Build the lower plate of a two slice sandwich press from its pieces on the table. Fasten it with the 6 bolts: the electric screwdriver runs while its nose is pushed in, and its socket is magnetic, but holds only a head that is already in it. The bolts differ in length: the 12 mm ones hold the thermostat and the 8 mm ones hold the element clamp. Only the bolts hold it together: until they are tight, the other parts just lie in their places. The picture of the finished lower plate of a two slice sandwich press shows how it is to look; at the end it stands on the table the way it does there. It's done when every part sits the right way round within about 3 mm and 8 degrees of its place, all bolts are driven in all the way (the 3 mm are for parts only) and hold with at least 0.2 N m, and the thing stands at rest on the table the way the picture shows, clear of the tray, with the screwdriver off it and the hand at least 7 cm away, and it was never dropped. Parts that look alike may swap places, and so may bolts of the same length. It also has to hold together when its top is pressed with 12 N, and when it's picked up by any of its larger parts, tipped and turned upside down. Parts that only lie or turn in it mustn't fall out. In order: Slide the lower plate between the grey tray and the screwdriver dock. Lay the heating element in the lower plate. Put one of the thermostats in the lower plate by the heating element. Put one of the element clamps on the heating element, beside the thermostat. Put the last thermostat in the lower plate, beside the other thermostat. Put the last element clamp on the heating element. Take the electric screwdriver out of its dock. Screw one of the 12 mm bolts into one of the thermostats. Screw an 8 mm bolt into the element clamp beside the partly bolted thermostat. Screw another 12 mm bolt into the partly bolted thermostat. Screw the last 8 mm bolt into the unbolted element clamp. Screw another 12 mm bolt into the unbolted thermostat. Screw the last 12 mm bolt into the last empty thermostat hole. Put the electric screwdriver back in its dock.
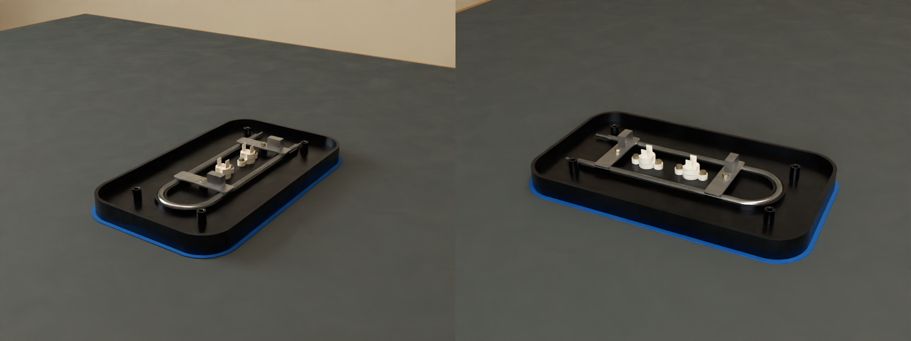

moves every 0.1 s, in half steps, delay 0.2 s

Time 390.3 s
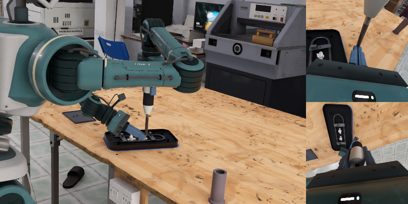C516 R502592590500600500556500417037e526559522 L502633590589543486485500401001e410589656

R501498503499460502500
R497498501500460500500
R498498499500472500500
R498498499
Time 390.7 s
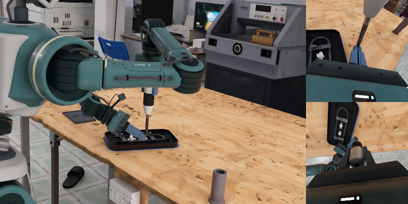C516 R503592591500600500577500437037e526559522 L502633590589543486485500401001e410589656

R500498500499498502500
hold
hold
hold
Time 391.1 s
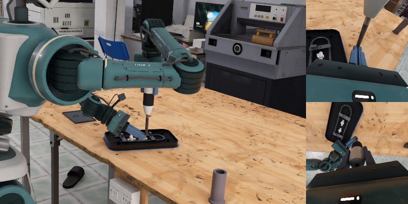C516 R502592591500600500585500447037e526559522 L502633590589543486485500401002e410589656

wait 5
R498498499
hold
hold
R500498500
hold
R498498499
R498498496
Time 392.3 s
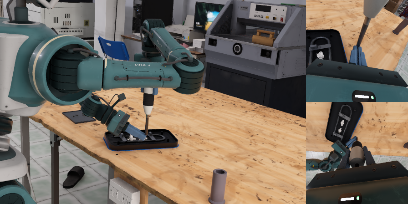C516 R502592591500600500585500447037e526559522 L502633590589543486485500401002e410589656

R501498496500502500500
R502498497499516502500
R504498498497530501500
R502498501497538501500
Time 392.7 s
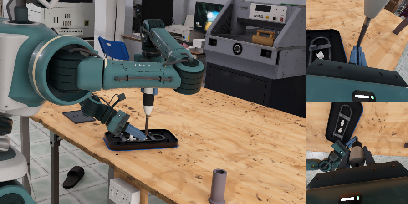C516 R502592590500600501584501445037e526560521 L502633590589543486485500401002e410589656

R502498501498540499500
R499498502498540499500
R497498501500540500500
R498498499500540500500
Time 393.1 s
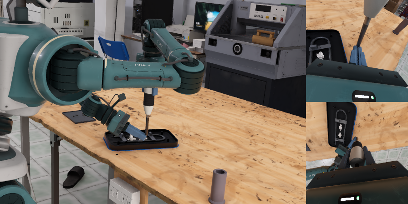C516 R503592590500600500566501425037e526559521 L502633590589543486485500401001e410589656

R499498497500538500500
R501498498500524500500
hold
hold
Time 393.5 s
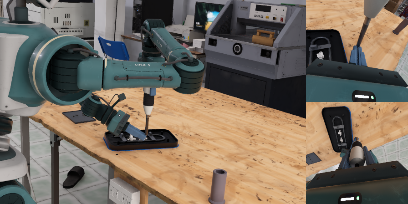C516 R503592590500600501543501410037e526559521 L502633590589543486485500401002e410589656

hold
Re498516506
hold
hold
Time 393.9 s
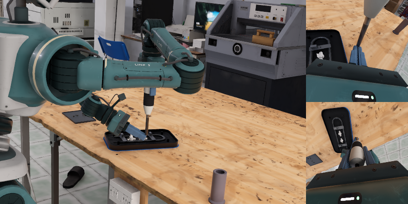C516 R503592590500600501542501409037e526559521 L502633590589543486485500401001e410589656

hold
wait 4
R498498499500510500500
R498498499500526500500
R498498499500536500500
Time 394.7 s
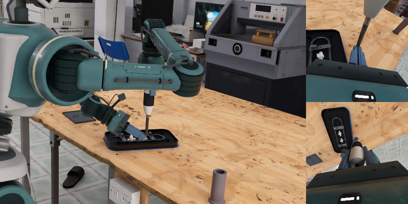C516 R503592590500600500542501409037e526561522 L502633590589543486485500401001e410589656

R499498497499540502500
R502498497499540502500
R503500499500540500500
R502500501498540499500
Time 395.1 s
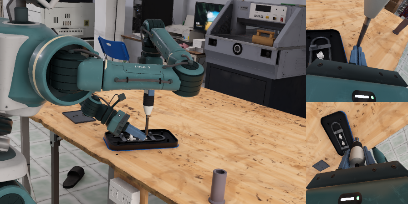C516 R503592590500600501520501402037e526561522 L502633590589543486485500401002e410589656

R500498500498540499500
R498498499498532499500
hold
hold
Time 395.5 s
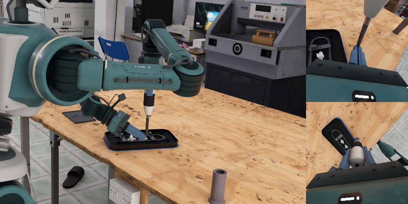C516 R503592590499600500491500400037e526561522 L502633590589543486485500401001e410589656

hold
R501498498500500500500
hold
hold
hold
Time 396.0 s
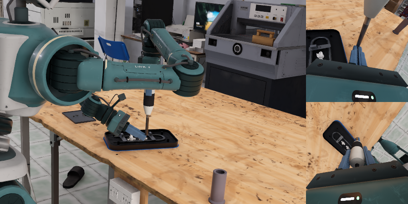C516 R503592590499600501484500401037e526561522 L502633590589543486485500401002e410589656

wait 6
R500498500498502499500
R497500501498514499500
R497500501500530500500
R499498497500538500500
R501498496500540500500
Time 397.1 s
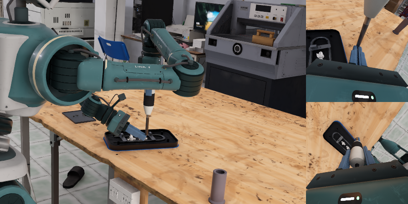C516 R503592590499600500480500402037e526561522 L502633590589543486485500401002e410589656

R502498497500540500500
R503500499499540502500
R502500501497540501500
R498500499498538499500
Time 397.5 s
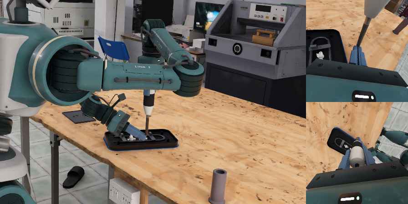C516 R503592589499600501454501411037e526561521 L502633590589543486485500401001e410589656

R498500499499526497500
hold
hold
hold
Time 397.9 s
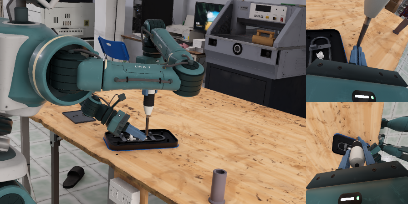C516 R503592589499600501433500426037e526561521 L502633590589544486485500401002e410589656

Re499508502
hold
R498500499
hold
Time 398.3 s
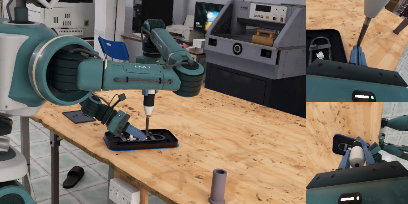C516 R503592589499600501432500426037e526562521 L502633590589544486485500401002e410588656

hold
hold
hold
hold
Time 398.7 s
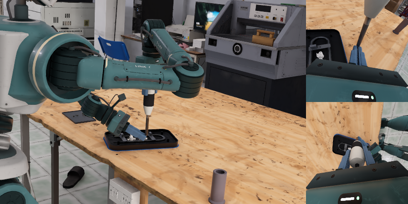C516 R503592589499600501432500426037e526562522 L502633590589544486485500401002e409588656

R500500500500496500500
R500498500500482500500
R499498502500468500500
R500500500500462500500
R501500498500460500500
R501500498500460500500
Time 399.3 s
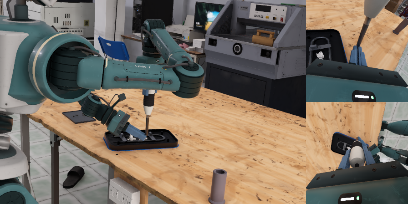C516 R503592589499600501442500419037e526562522 L502633590589543486485500401002e409588656

R502498501498460499500
R501498503498460499500
R499500502498464499500
R498500499500478500500
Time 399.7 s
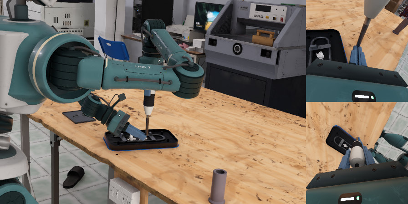C516 R503592589499600501467501405037e526562522 L502633590589543486485500401001e409588656

hold
hold
hold
hold
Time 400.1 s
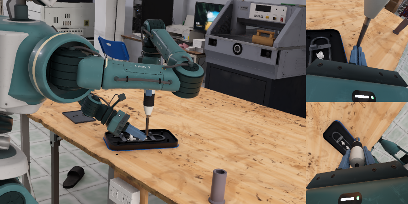C516 R503592590499600501484501401037e526562522 L502633590589543486485500401002e409588656

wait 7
R500498500498498499500
R499498502498486499500
R497500501499472502500
R498500499499462502500
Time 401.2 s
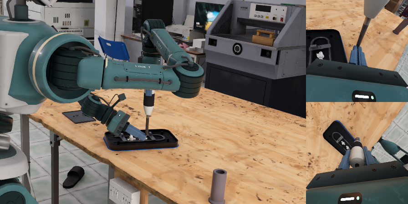C516 R503592590500600501485500401037e526562522 L502633590589543486485500401002e409588656

R499498497500460500500
R501498498500460500500
R503500499499460502500
R502500501497460501500
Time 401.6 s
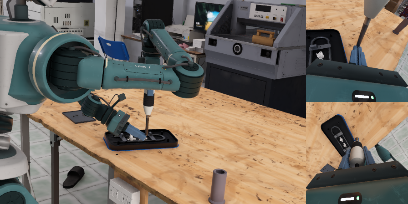C516 R503592590500600501512501401037e526562522 L502633590589543486485500401001e409588656

R499498502498460499500
R497498501498472499500
R498498499
hold
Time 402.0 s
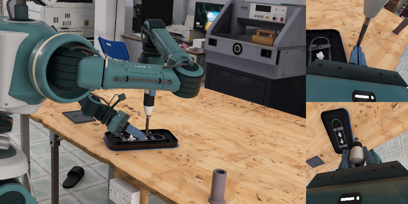C516 R503592590500600500540500408037e526562522 L502633590589543486485500401001e409588656

hold
hold
hold
hold
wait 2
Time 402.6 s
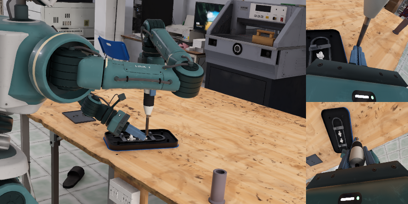C516 R503592590500600500541500409037e526562522 L502633590589543486485500401001e409588656

hold
hold
hold
hold
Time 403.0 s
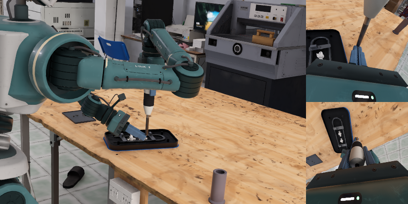C516 R503592590500600500541500409037e526562522 L502633590589543486485500401001e409588656

hold
R498498499500490500500
R497498501500476500500
R497498501499464502500
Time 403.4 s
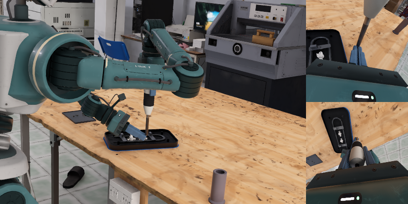C516 R503592590500600500541500409037e526562522 L502633590589543486485500401002e409588656

R498498499497460501500
R501498498497460501500
R503498499498460499500
R502500501500460500500
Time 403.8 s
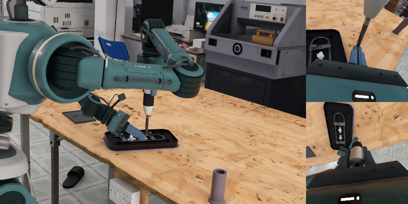C516 R503592590500600500561500420037e526562522 L502633590589543486485500401002e409588656

R498498499500460500500
R498498499498468499500
hold
hold
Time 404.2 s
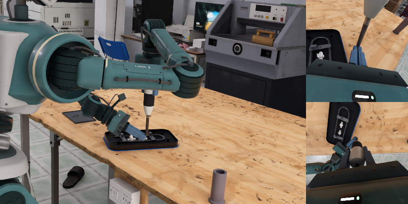C516 R503592590500600501581500441037e526562522 L502633590589543486485500401002e409588656

hold
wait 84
R498494499
R500490500
R500486500e501482498
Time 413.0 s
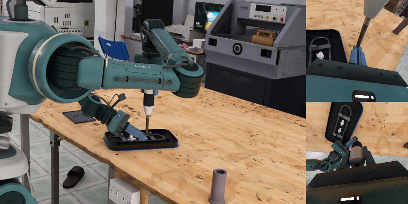C516 R503592590500600500585500447037e526562522 L502633590589543486485500401002e409588656

R500486500e502476494
R500486500 Le502502501
R498488499e502480494
R500490500 Le502506504
